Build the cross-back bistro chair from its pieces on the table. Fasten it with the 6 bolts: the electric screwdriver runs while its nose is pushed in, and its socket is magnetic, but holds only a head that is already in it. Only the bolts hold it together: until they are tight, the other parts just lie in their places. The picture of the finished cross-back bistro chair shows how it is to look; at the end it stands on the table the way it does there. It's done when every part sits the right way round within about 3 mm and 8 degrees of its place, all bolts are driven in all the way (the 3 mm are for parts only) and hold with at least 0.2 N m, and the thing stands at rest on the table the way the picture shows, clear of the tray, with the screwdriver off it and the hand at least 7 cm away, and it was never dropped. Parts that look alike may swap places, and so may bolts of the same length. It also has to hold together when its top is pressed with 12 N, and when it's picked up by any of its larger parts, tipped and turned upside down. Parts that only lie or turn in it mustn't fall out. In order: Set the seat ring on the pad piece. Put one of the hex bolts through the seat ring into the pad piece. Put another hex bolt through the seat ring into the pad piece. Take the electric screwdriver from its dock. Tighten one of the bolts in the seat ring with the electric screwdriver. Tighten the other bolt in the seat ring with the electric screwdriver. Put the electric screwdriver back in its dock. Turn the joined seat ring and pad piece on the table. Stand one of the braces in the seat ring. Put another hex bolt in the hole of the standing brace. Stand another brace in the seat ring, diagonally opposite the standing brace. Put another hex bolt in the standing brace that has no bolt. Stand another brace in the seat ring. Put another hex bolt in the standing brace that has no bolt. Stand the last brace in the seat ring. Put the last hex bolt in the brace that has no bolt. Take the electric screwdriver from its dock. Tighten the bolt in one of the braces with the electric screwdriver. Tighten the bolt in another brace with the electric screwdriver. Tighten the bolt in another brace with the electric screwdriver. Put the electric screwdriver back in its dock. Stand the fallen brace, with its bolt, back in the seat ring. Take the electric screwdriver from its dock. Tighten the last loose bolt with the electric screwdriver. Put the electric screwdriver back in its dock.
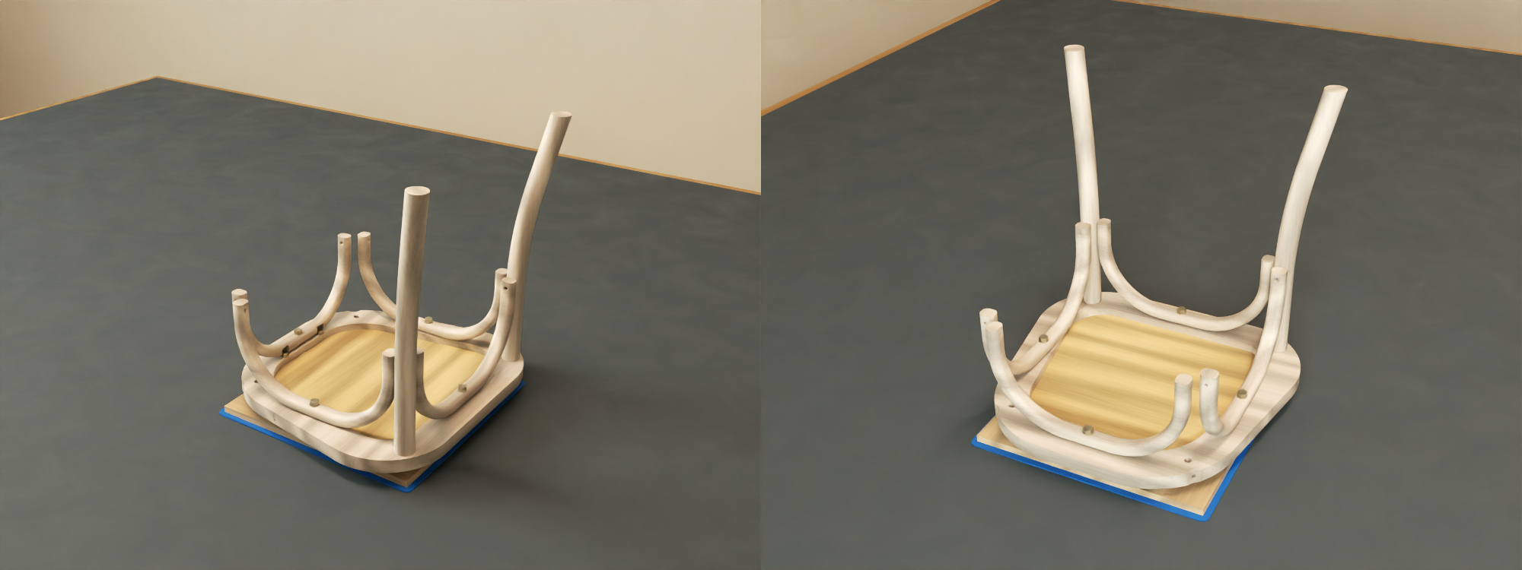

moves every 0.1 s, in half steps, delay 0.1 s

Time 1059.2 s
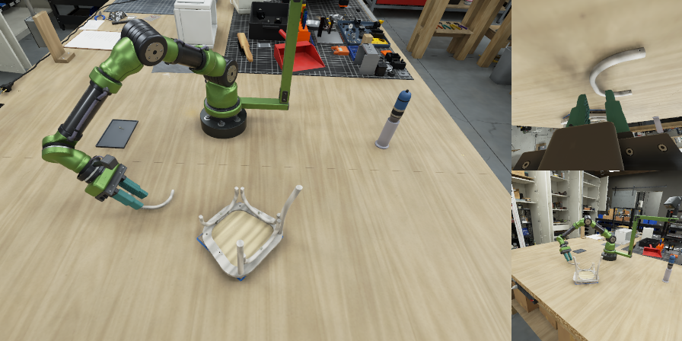C547 R425653359565576493508502600026e438564400

R488478507498530501500
R486492508497534499500
R485496507497534499500
R486496508499536498500
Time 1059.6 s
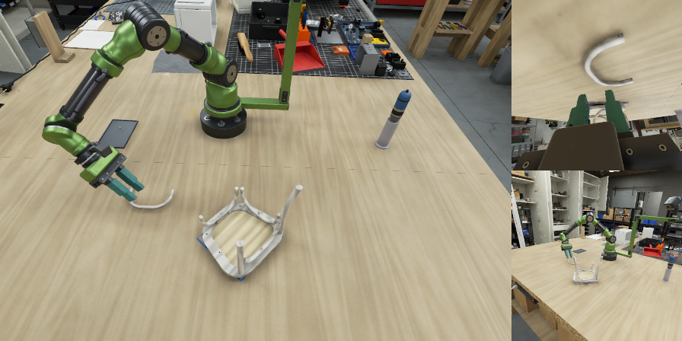C547 R422648360561576478529504596026e440558405

R486496508498536497500
R486496508496534498500
R485494509496534498500
R486494511497536495500
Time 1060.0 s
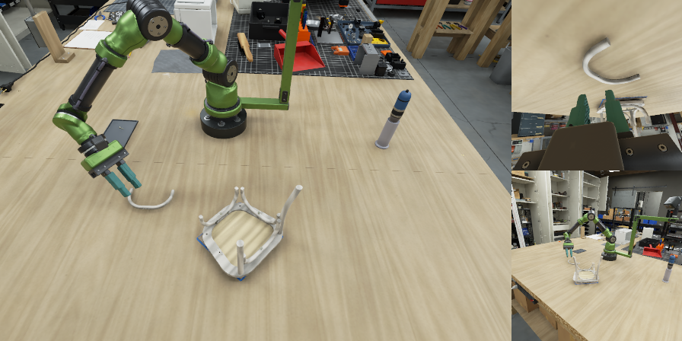C547 R419647362555574461553505584026e442554408

R486496511496534493500
R485494509494534494500
R484494508494534494500
R485494509495534492500
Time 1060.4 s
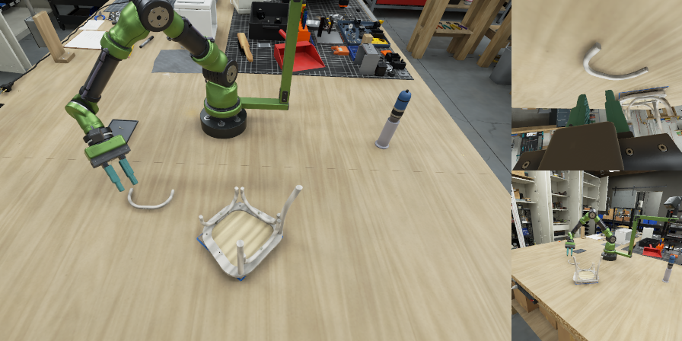C547 R416646364545570445574505567026e442550412

R486494508494534490500
R486494508492532491500
R486492511493530493500
R488508507494524494500
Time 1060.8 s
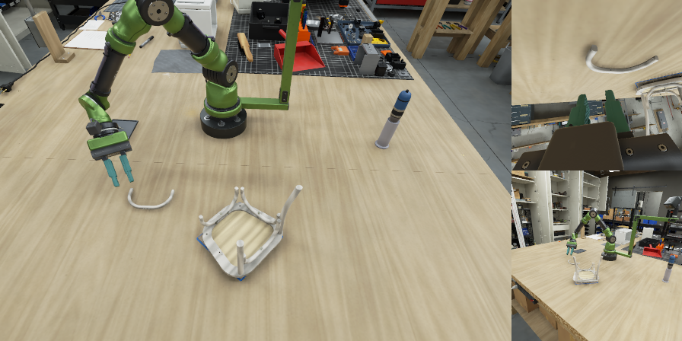C547 R413644366535564432588502547026e443548415

R493530500496518493500
R500536496498510497500
R501530494
R501520494
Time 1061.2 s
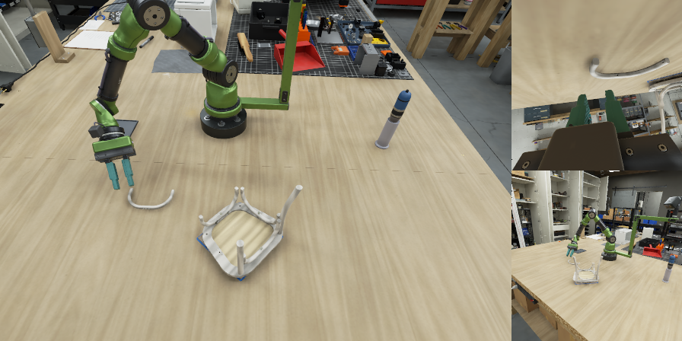C547 R412650366529561426593500536026e440550413

R501512497
hold
hold
hold
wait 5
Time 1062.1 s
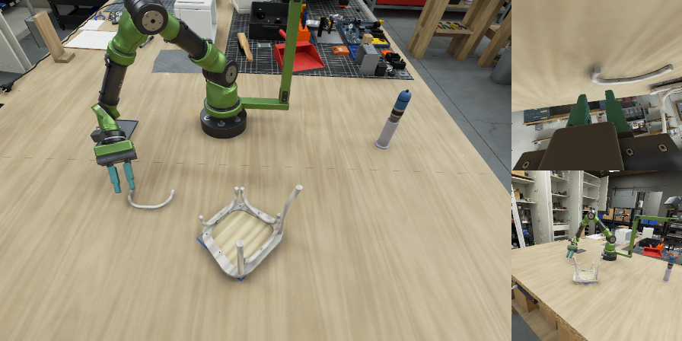C547 R412652365528561426593500536026e439552412

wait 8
R501506497
R501516494e496514486
R501522494
R503522493
R503520493
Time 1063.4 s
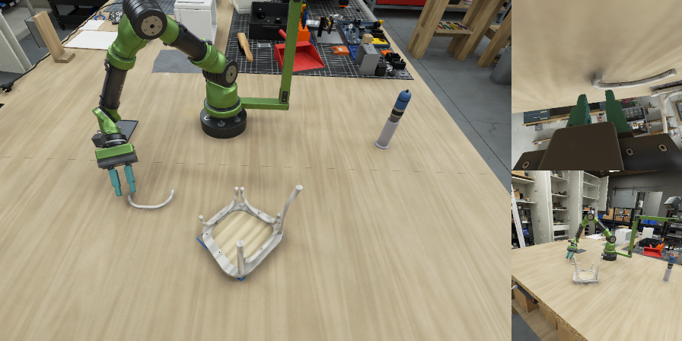C547 R412655365529561426593500536026e438554410

R503516493
R501512494
R501508497
hold
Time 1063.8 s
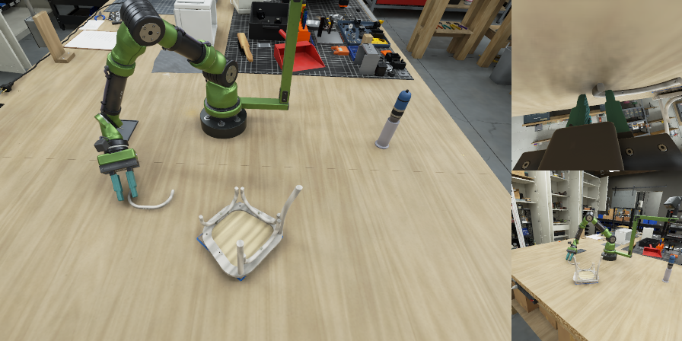C547 R413658363529561426593500536026e437557408

R500500500
R500500500499500498474
hold
R500500500500500500500
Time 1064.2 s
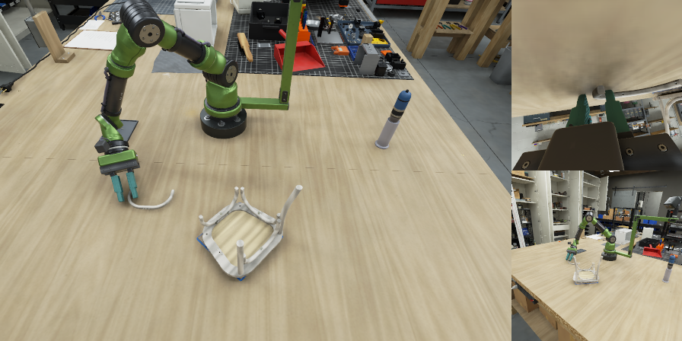C547 R413659363529561426593500536026e437557407

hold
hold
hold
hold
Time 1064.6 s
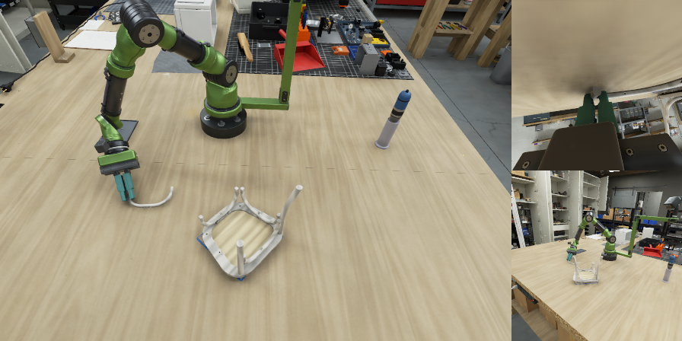C547 R413659363529561426593500536009e437557407

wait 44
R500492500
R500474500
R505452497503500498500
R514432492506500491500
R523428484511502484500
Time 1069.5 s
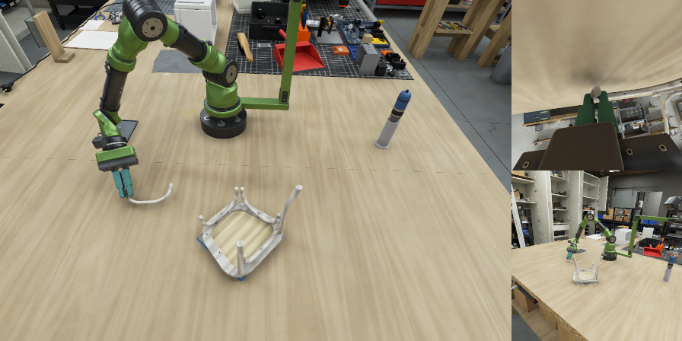C547 R413653363529562427593499536009e440553410

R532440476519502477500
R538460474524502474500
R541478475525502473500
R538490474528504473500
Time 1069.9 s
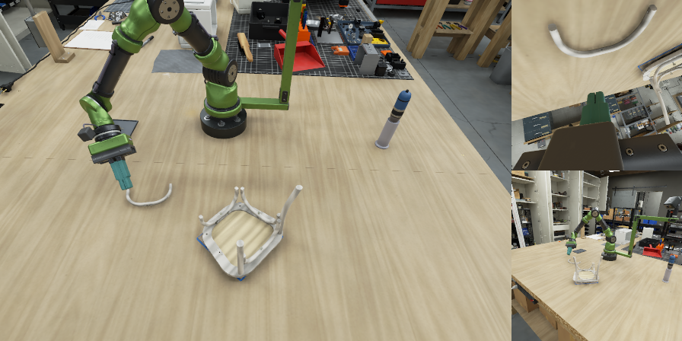C547 R420641358538566435592480533000e449546413

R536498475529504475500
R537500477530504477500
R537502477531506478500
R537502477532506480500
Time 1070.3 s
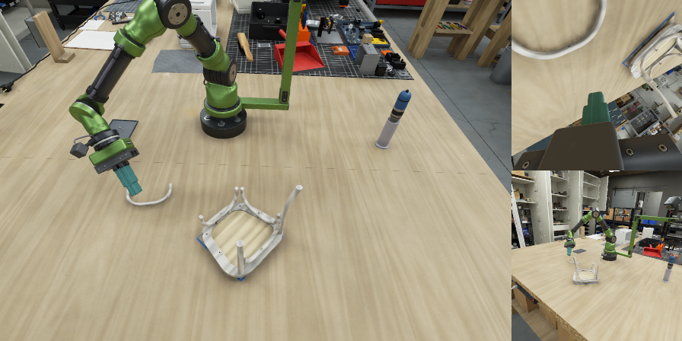C547 R428639353549570449587457524000e453548409

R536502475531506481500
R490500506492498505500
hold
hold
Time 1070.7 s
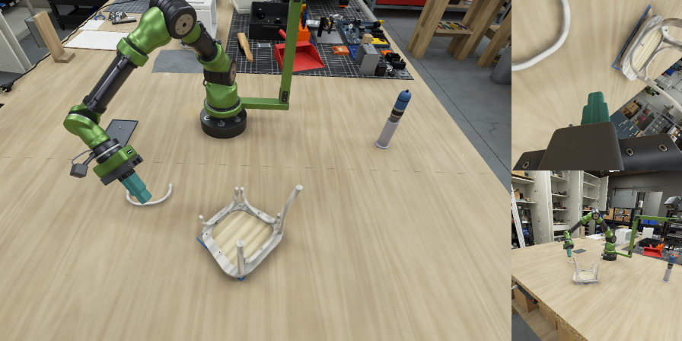C547 R432640350554573457584447516000e455550406

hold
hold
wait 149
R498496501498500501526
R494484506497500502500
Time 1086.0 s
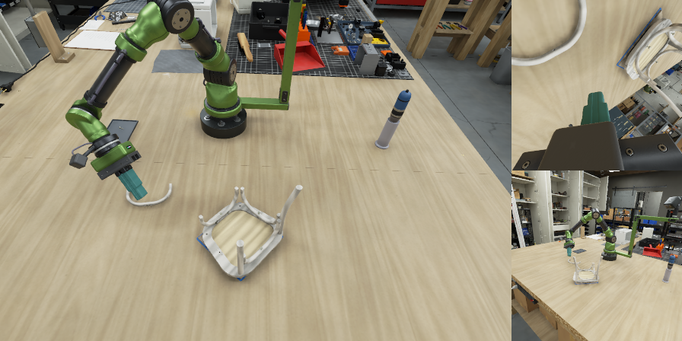C547 R431639351552572454585450519000e454549407

R485480514492500505500
R473494524481498512500
R462510533476496518500
R458516535472494520500
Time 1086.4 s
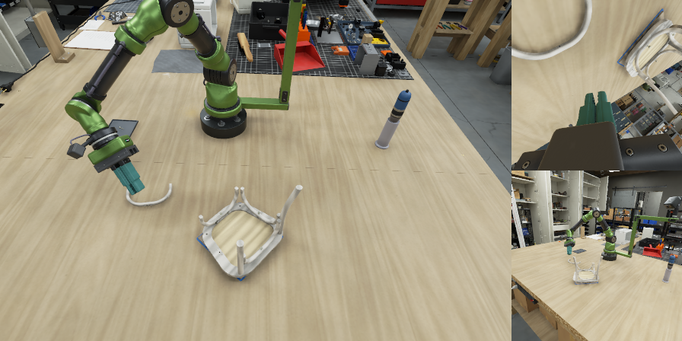C547 R427637354549571449587456523013e453547411

R458518535472494522500
R455516537473496524500
R455514537475496525500
R457514534478498525500
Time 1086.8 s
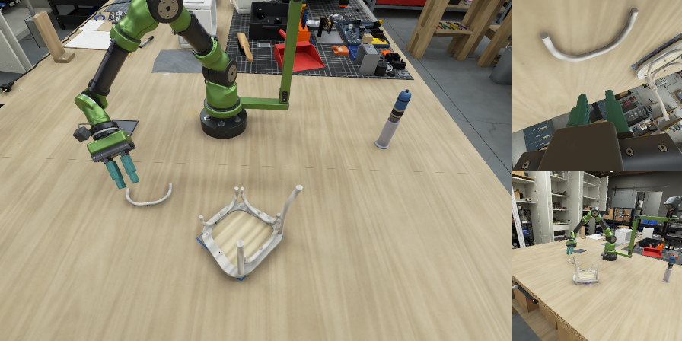C547 R418640362540566436591477533026e447546414

R466520528481498523500
R476536518487498517500
R485544507493500511500
R497538499496500505500
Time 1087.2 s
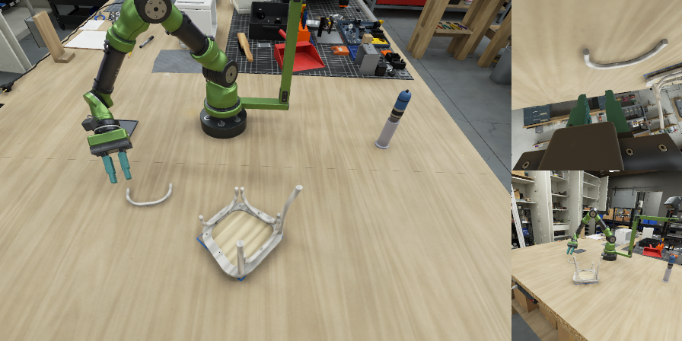C547 R410646368531562427593497537026e440548416

R501524497
R502514496
R502508499
hold
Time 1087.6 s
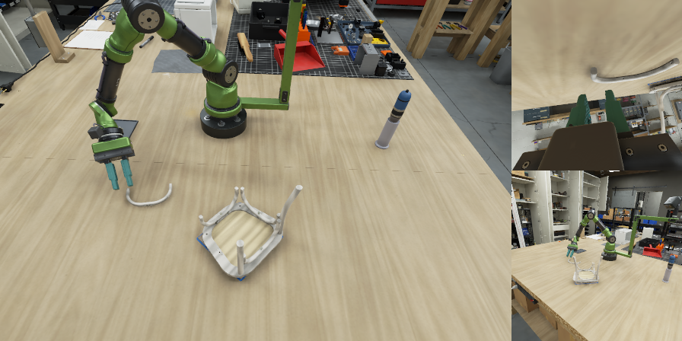C547 R410652368529561426593500537026e437552413

R500500500
hold
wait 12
R500502500
R501512497
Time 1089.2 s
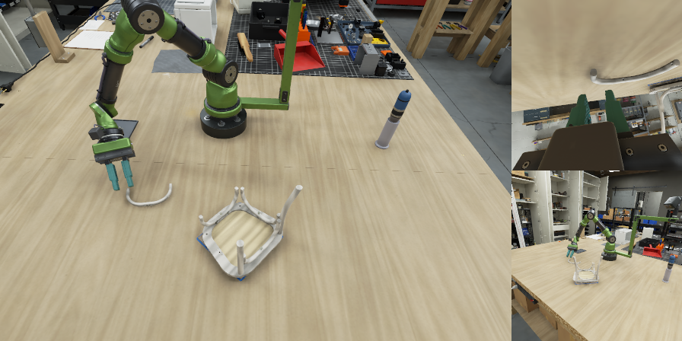C547 R410652368529561426593500537026e437552413

R503520493501500502500
R502524492
R502522492
R501518494
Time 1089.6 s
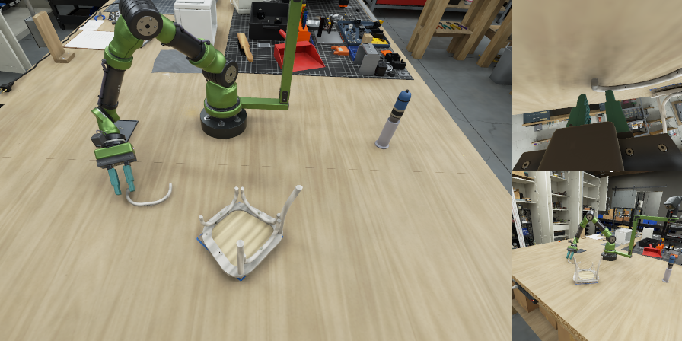C547 R411656366529561427593500537026e436555411

R501512494
R502508496
hold
hold
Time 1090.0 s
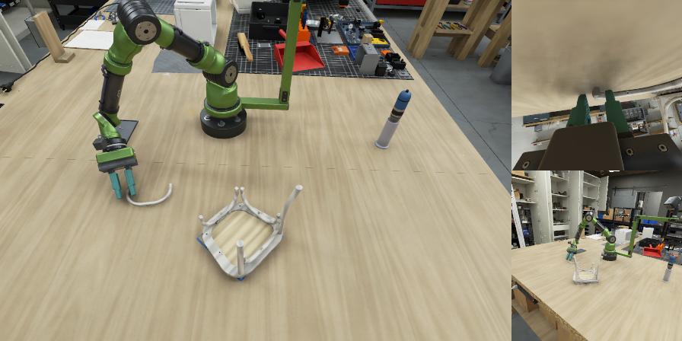C547 R411659365529561427593500537026e435557410

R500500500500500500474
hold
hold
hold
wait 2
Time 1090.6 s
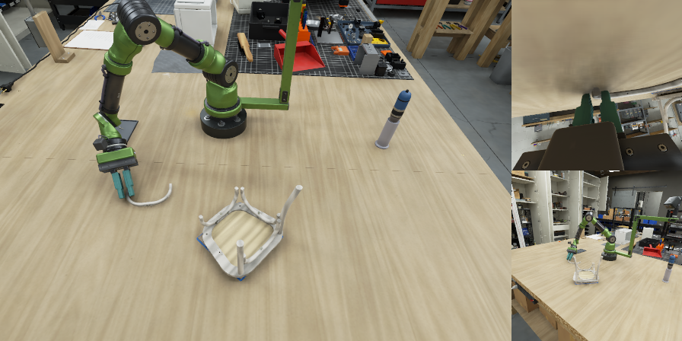C547 R411659365529561427593500537010e435557410

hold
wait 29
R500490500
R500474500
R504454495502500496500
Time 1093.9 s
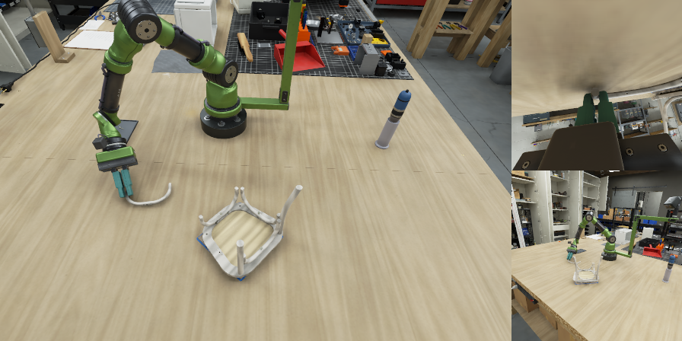C547 R411657365529561427593500537009e435556410

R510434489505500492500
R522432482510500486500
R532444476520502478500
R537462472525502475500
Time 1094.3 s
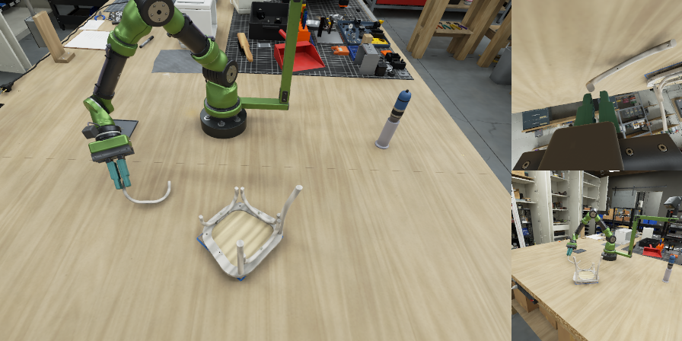C547 R415644363534564431593490536011e443548414

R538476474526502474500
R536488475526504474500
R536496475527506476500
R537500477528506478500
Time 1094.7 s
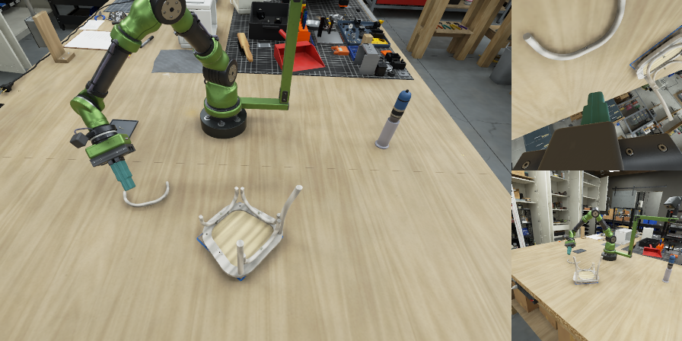C547 R423640357545569443590466529000e449547413

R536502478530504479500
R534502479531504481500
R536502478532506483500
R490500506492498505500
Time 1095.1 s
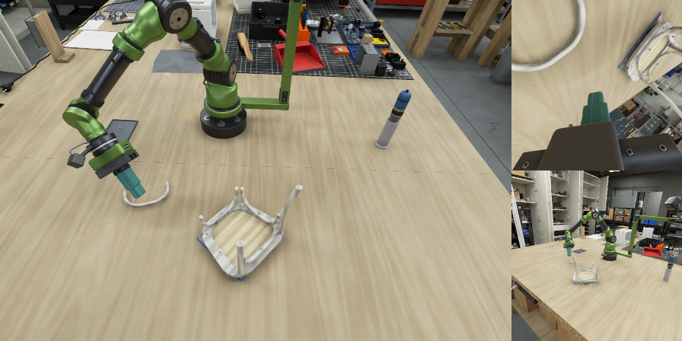C547 R430640352553573458584448516000e453549407

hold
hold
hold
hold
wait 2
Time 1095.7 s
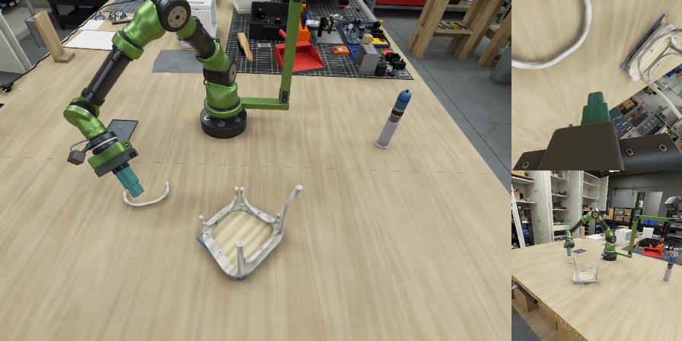C547 R428640354551572454586453521000e452549408

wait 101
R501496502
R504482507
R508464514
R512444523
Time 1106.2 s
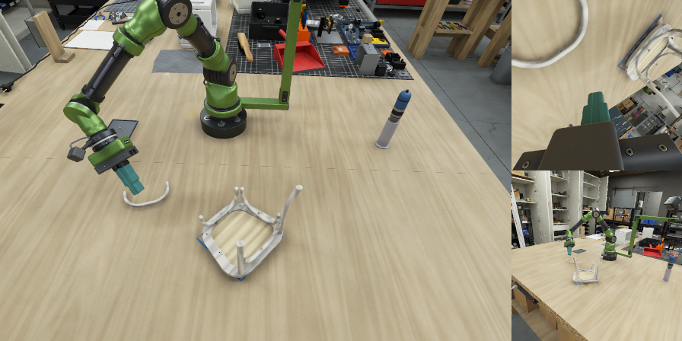C547 R429637355551572454586453521000e453548410

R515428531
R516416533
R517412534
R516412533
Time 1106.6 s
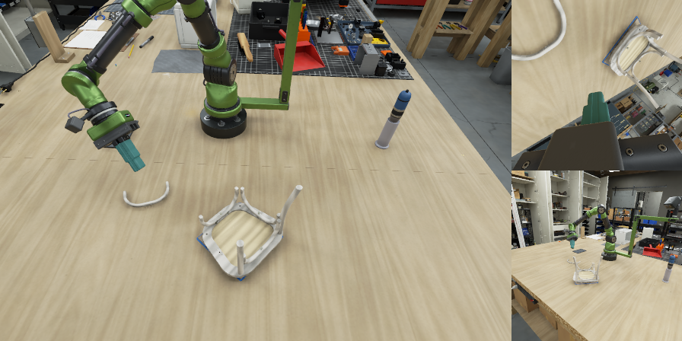C547 R432621361551573454586453521000e458539421

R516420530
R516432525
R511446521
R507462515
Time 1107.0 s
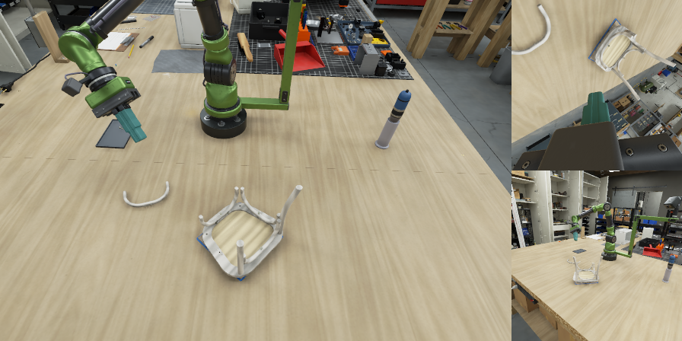C547 R435604367551573454586453520000e463533436

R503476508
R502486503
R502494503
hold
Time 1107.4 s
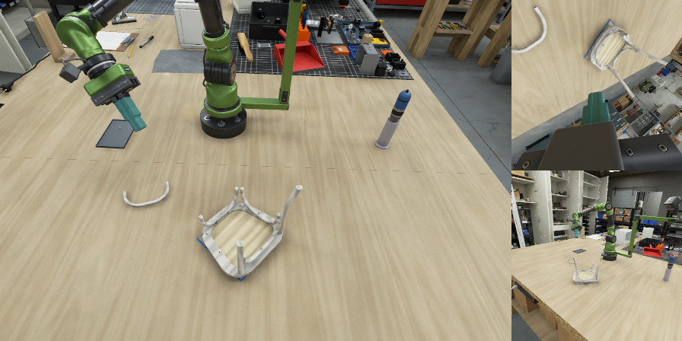C547 R436600369551573454586453521000e464532441

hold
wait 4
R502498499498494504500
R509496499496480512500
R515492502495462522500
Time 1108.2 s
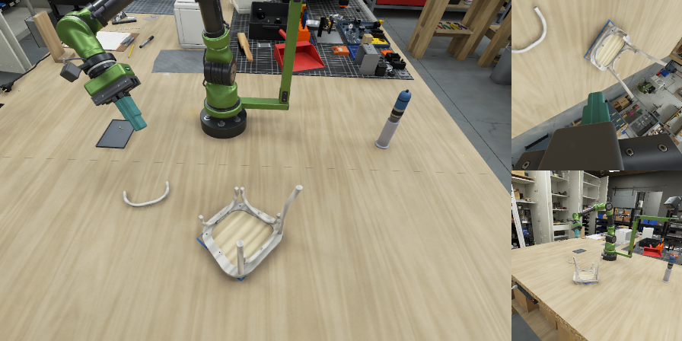C547 R436600369551573454586454522000e465531441

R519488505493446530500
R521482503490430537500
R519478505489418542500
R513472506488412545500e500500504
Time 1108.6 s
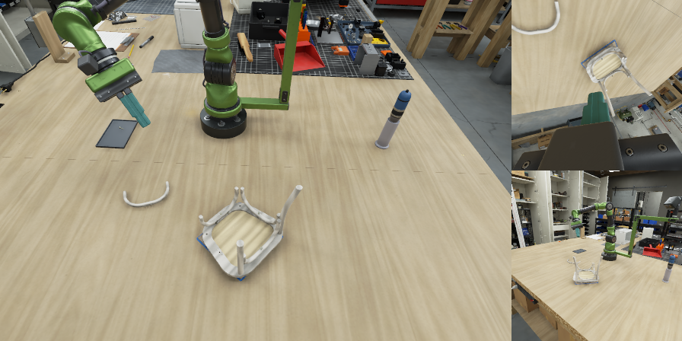C547 R440597370549582470578474557000e465531441

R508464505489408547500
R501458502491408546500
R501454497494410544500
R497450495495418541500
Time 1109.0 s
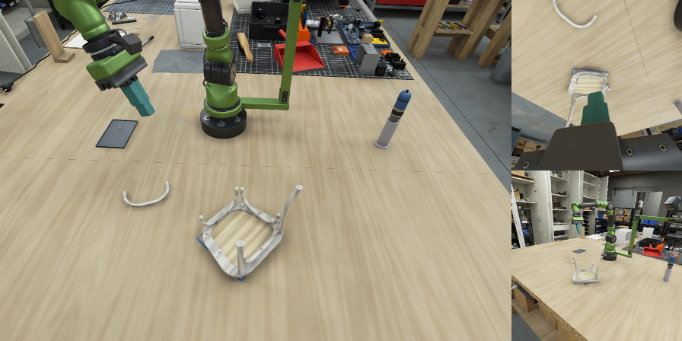C547 R441589371531595491527501596000e466531441

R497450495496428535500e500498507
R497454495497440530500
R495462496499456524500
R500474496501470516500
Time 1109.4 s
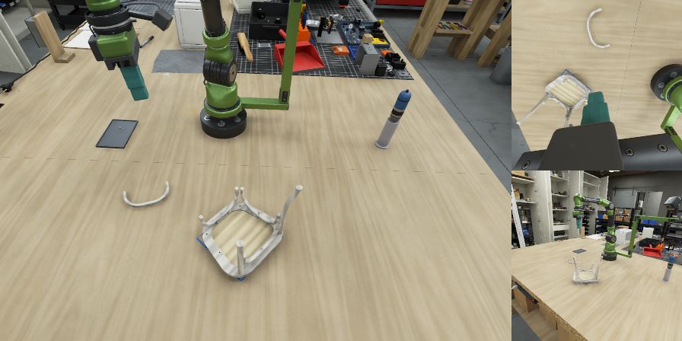C547 R440578370507600498472504596000e467531442

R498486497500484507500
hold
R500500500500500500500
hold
